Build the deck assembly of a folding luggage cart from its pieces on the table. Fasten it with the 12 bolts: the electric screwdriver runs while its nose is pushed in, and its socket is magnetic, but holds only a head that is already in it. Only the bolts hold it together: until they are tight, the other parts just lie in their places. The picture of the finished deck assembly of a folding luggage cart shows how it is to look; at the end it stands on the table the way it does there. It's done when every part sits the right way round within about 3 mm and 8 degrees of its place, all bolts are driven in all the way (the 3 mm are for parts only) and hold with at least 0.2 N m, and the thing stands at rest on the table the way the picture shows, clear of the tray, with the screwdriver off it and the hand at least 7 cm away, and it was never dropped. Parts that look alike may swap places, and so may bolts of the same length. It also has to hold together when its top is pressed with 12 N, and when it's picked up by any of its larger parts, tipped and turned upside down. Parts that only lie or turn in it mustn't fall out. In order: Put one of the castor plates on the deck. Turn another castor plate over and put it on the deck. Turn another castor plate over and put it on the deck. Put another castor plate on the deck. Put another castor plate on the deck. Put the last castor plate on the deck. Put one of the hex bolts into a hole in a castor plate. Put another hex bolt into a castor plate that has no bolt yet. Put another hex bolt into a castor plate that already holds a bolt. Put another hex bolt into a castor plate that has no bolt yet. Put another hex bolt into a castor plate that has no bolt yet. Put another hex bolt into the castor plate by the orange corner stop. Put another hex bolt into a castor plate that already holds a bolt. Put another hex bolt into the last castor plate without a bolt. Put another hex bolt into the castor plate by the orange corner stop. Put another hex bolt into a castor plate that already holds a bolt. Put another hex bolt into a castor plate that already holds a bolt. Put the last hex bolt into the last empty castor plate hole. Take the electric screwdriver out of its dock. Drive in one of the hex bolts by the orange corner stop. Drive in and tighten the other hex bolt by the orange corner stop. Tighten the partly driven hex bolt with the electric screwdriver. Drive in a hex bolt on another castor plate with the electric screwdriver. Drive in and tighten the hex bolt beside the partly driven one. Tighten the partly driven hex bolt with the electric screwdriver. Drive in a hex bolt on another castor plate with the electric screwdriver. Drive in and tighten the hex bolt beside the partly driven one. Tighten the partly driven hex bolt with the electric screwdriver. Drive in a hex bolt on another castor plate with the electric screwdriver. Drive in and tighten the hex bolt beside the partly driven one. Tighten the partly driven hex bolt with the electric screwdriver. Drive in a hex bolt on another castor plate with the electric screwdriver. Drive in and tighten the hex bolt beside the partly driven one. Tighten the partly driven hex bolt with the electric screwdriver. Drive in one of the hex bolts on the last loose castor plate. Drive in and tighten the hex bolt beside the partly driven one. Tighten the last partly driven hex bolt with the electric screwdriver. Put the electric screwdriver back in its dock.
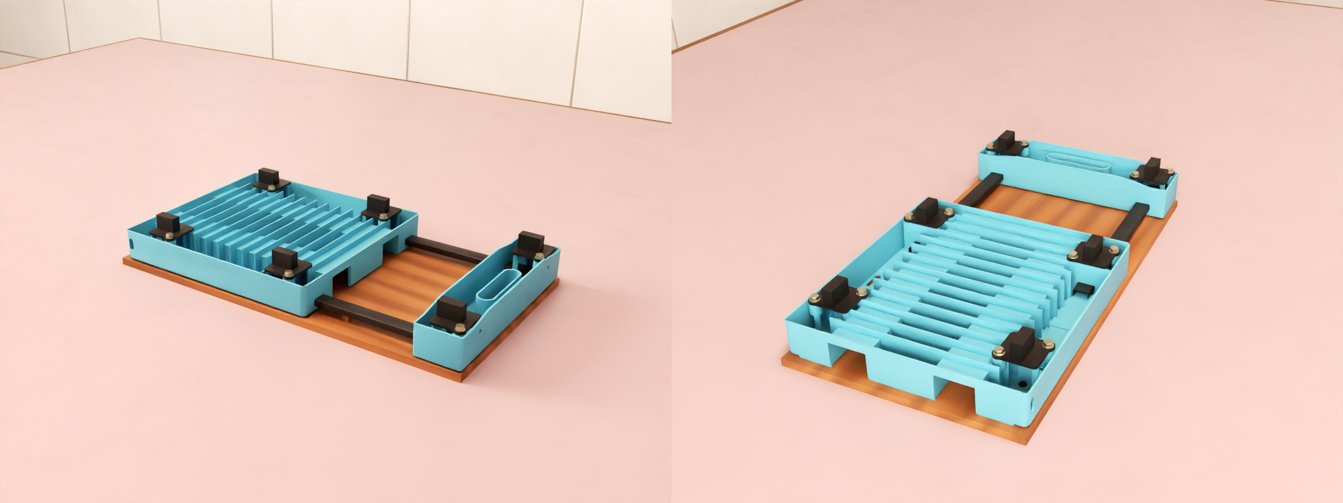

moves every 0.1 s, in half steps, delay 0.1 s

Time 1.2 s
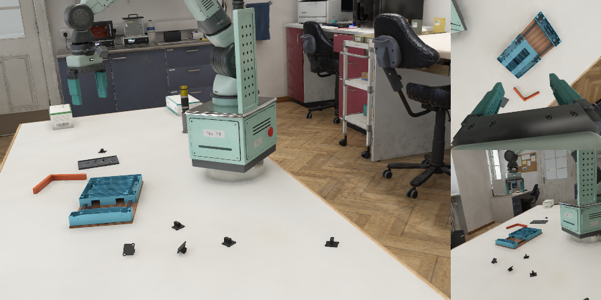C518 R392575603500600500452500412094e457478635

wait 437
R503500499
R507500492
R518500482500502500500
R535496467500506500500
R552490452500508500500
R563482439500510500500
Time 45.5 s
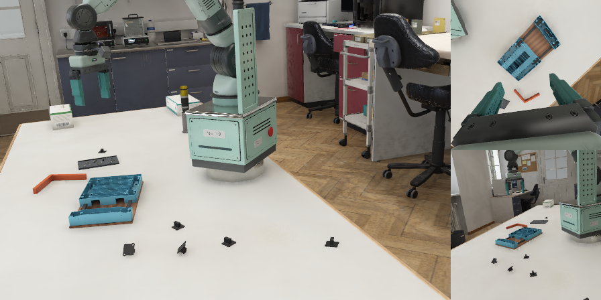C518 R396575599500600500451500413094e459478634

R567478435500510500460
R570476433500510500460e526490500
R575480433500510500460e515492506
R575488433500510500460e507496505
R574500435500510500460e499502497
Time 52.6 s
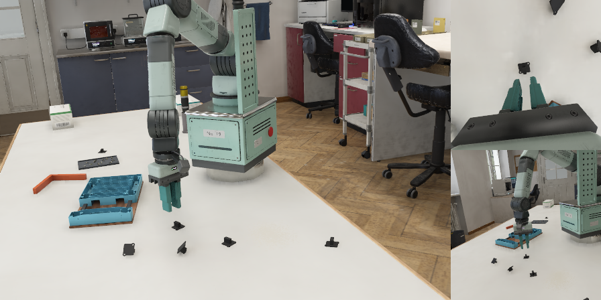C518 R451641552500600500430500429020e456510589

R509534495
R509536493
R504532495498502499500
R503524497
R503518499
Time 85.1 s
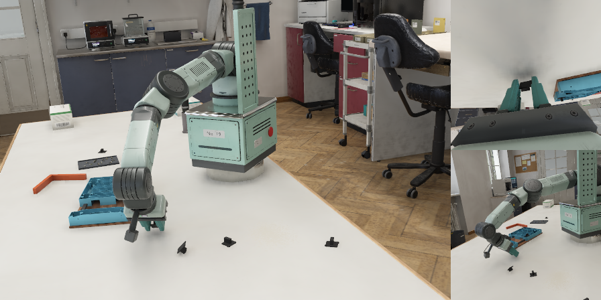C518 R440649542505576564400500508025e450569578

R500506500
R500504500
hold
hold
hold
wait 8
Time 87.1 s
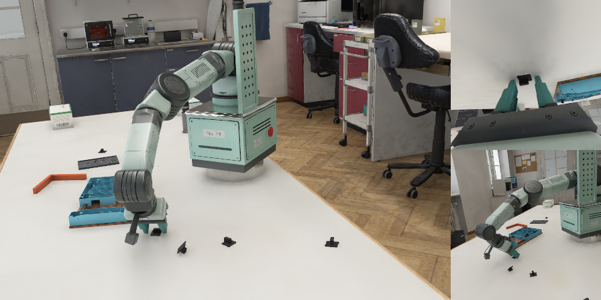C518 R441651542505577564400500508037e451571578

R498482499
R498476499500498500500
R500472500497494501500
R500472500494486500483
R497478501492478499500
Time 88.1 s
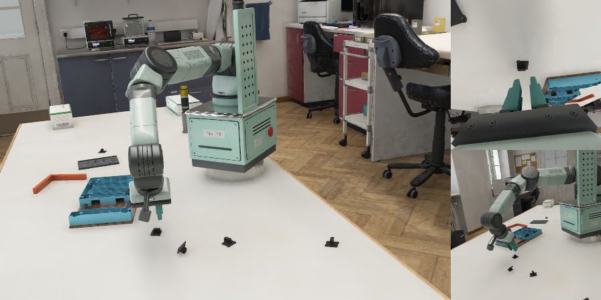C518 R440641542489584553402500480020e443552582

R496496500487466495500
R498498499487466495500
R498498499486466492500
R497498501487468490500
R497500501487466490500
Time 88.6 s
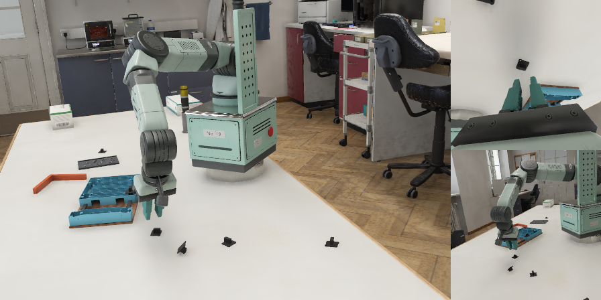C518 R439640542479591536413500450020e438542588

R496500499489466491500
R496500499489466489500
R497500501489466489500
R497500501489466489500
R498500499490466487500
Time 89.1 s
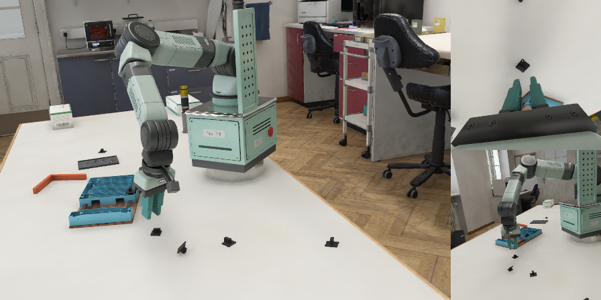C518 R438640542479596519433500426020e431537595

R498500499493466486500
R497502501493466486500
R496502500493466486500
R496502500494466487500
R497500501495466485500
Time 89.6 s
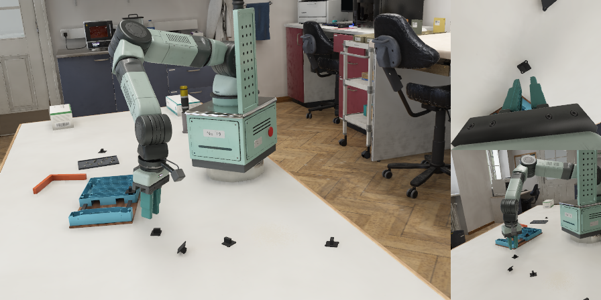C518 R438640542486599506460500408020e425536603

R497502501495468485500
R497500501497470486500
R498500499498474488500
R498500499499482491500
R500502500500490496500
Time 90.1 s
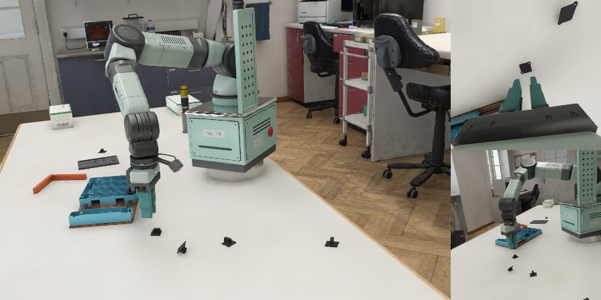C518 R437641542498600500488500401020e420539610

hold
hold
hold
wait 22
R500506500
R503514499
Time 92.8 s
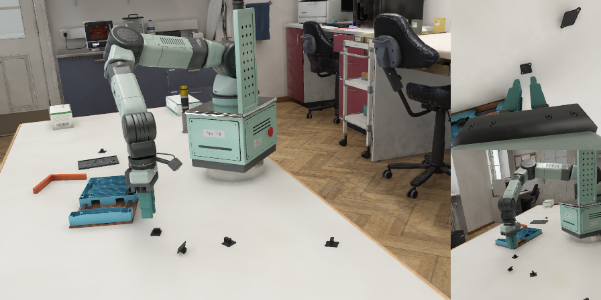C518 R437641542500600500492500400020e419540610

R506526496501498498500
R508532497
R508534497
R508532497
R505526498
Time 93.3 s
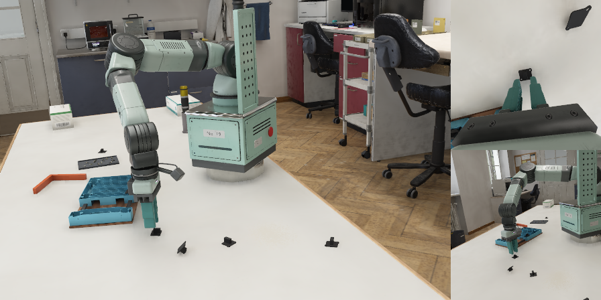C518 R438648542500600500493500400020e420545608

R503518499
R500510500
R500506500
hold
R500500500500498500480
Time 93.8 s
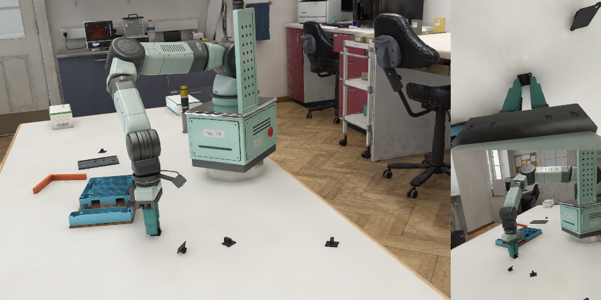C518 R439652541500600500493500400020e420548607

hold
hold
hold
hold
hold
hold
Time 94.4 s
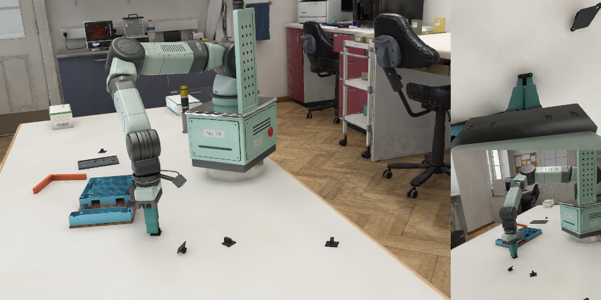C518 R439652541500600500494500400006e420548607

hold
hold
Re511482489
hold
R500500500
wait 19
R500498500
R500494500
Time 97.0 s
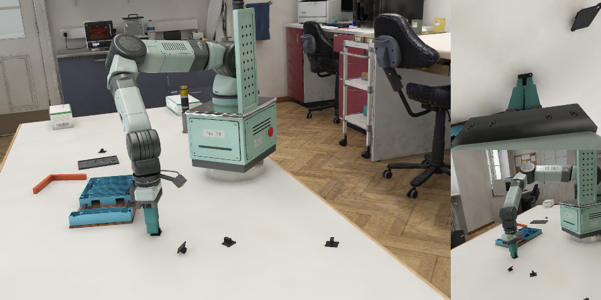C518 R439652541500600500494500400006e421546606

R498486499
R493480497497500503500
R479472489493498508500
R461464478487496512500
R446460469481492516500
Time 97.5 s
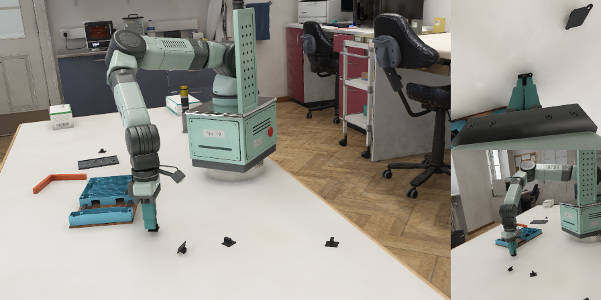C518 R437648540498600498494497400006e421542607

R433456462475490520500
R430460461472486521500
R433464462474484522500
R435468463474482522500
R440474463474480522500
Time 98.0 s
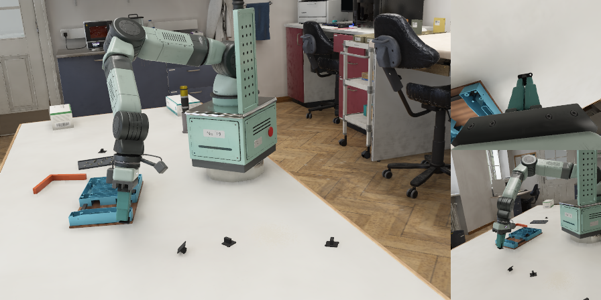C518 R420637531482595476507477403006e420534612

R444478467475478520500
R451482472477476519500e484506524
R456486476480474518500
R463490479482472517500
R469492485484470517500
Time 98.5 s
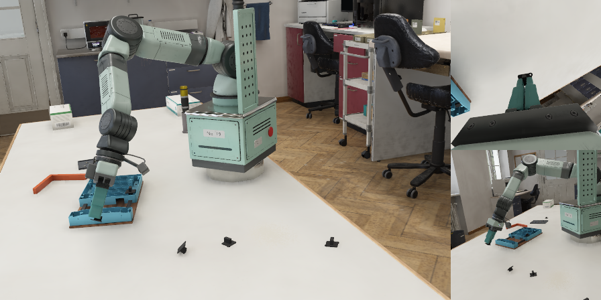C518 R406632523474584452532460414006e417534617

R476494490487468516500
R482496497490468515500
R486498503492466514500
R487498510496466511500
R491496516500464511500
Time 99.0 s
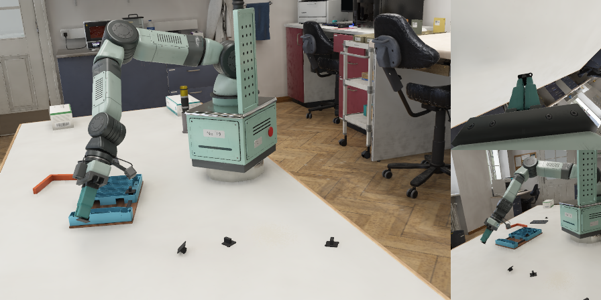C518 R400630521479574436561459432006e414537623

R493496523502464512500
R496500531506464511500
R495504539510466508500
R496504548513468510500
R495504556516468509500
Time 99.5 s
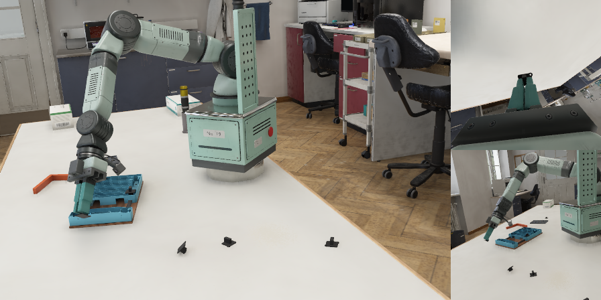C518 R398630528493575434583468455006e416529623

R494506562519468507500
R490506567520470508500
R488506573524472510500e532464474
R486506578527472509500
R481506583527474509500
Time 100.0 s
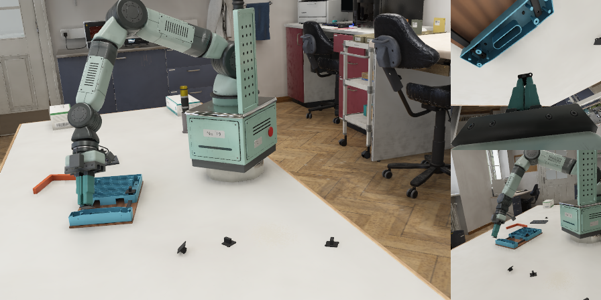C518 R396632545504585447595481476006e423518619

R477508588529476508500
R473510593531478508500
R469510593531480508500
R466512594531482508500
R466512594530482510500e516500476
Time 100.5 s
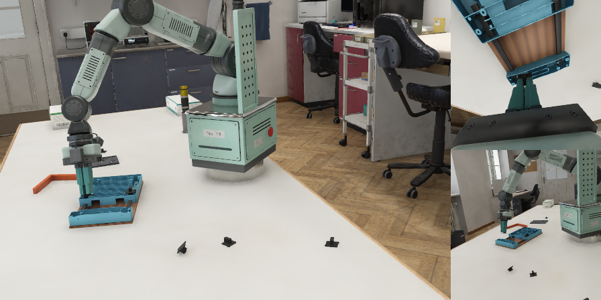C518 R390633569506596473599492494006e428513615

R466512590530484510500
R470512579527488509500
R478514560521492506500
R485516537514496503500
R491512516507498503500
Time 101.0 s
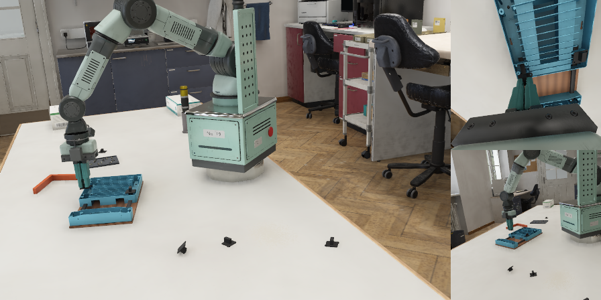C518 R382637591501600497600499506006e430515610

R498510506
hold
hold
hold
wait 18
R500504500
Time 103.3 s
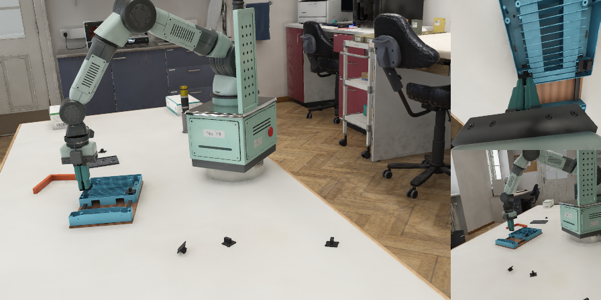C518 R381639593500600500600500507006e430516609

R500508500
R500514500
R501518498
R501518498
R500514500
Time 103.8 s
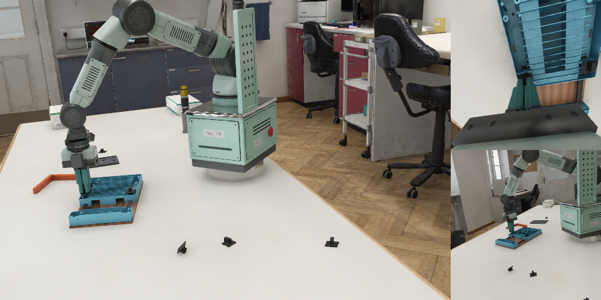C518 R382642593500600501600500507006e429518609

R500510500
R500506500
hold
R500502500
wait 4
Re481498531
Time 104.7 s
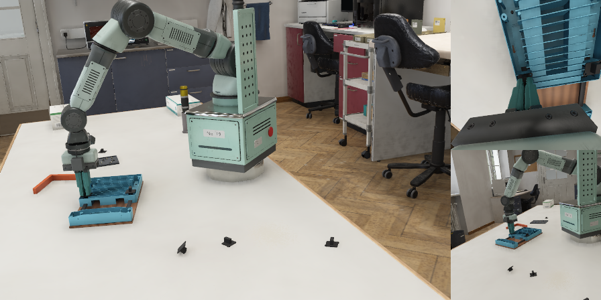C518 R381644593500600500600500507006e428520609

hold
hold
hold
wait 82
R500502500500500500515
R500502500500500500508
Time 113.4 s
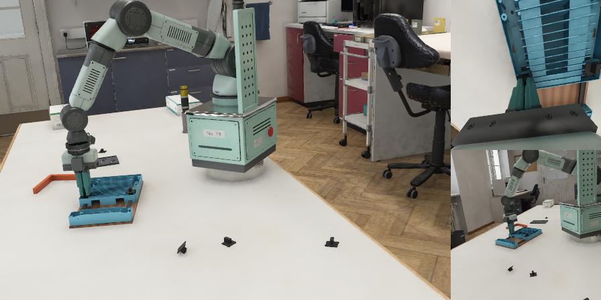C518 R381644593500600500600500507006e426519613

hold
hold
R500498500
R500496500
R501494498
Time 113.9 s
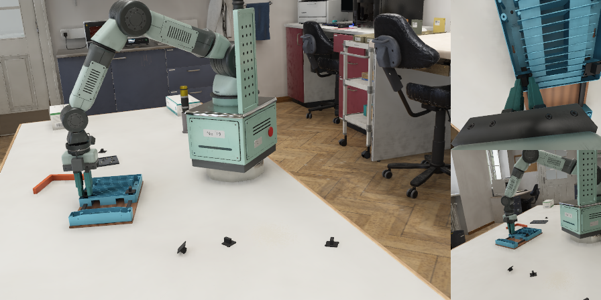C518 R382644593500600500600500507014e426519613

R501490498
R504484495501498498500
R512480486504492500500
R517480479506490500500
R512488486e501490507
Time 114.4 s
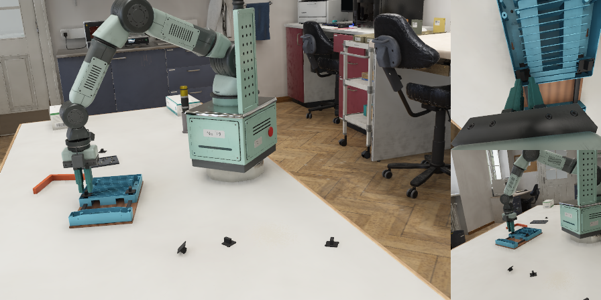C518 R383640591500600502599500510014e428517612

Re479494537
R499500502500500500500e472500549
Re472502547
Re472506547
Re472508549
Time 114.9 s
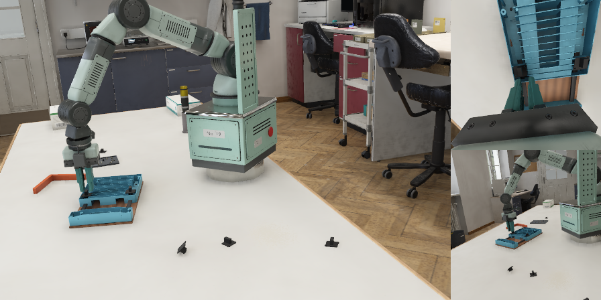C518 R384639590500600504599500512014e424516619

Re472512549
Re472516553
Re472520553
Re471526555
Re471530555
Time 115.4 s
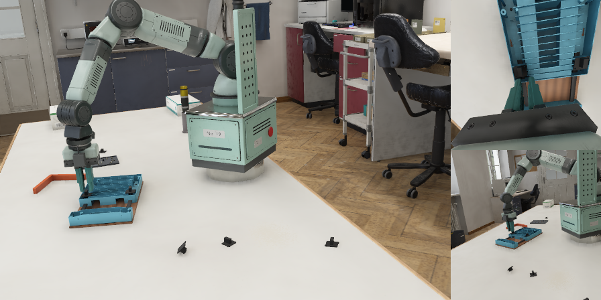C518 R384639590500600503599500512014e417520632

Re472538560
R507498492502496501522e478534543
R525488471508486501500
R543480446512474503500
R555478434516468504500
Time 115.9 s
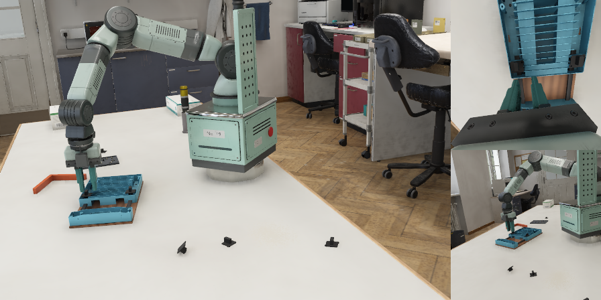C518 R387637586499600507598500518032e411527642

R559482435517468505500e524494424
R559484433517468507500
R560488436517468507500
R560492436516468509500
R560494436516468509500
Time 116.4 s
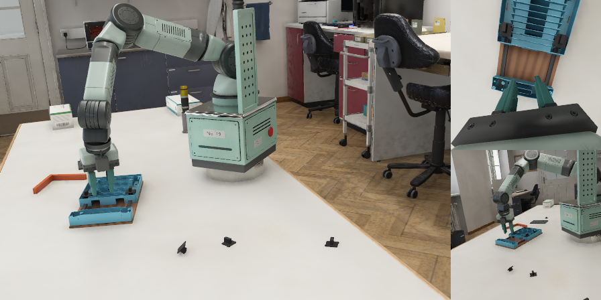C518 R403633568489597520589500546036e418525622

R563496435515468510500e541510426
R564498437513468510500
R563498439513468512500
R563498439512468513500
R567500441512468513500
